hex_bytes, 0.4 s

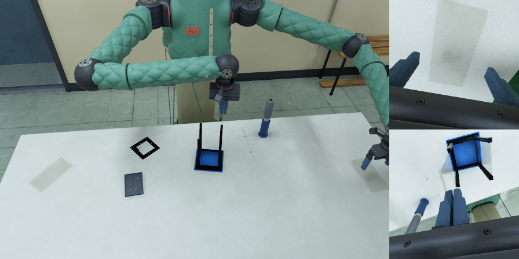R 108 799 881, 2 100 4, -99 1 11, 2. L 774 1043 797, 1 100 0, 98 0 21, 105. Base. Camera 1114, 0 72 70, 100 1 0

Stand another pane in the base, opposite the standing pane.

7CD7F08567E284E7F8FFF8008008008008008000A9800800800
